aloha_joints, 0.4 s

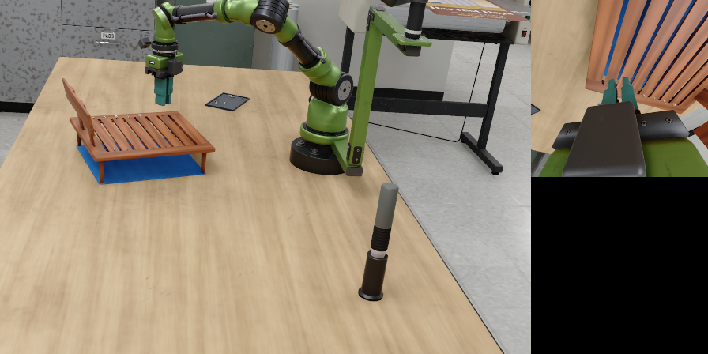R joints -40 48 -74 96 21 90 152, 429 -58 135, -1 0 -100, 66 75 0, 12. Camera 432 1802 748, -14 -90 -40, -99 11 10
[-0.706, 0.835, -1.292, 1.674, 0.374, 1.563, 2.648, 0.13]

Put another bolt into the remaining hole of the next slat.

[-0.445, 0.829, -1.270, 1.674, 0.317, 1.663, 2.581, 0.13]
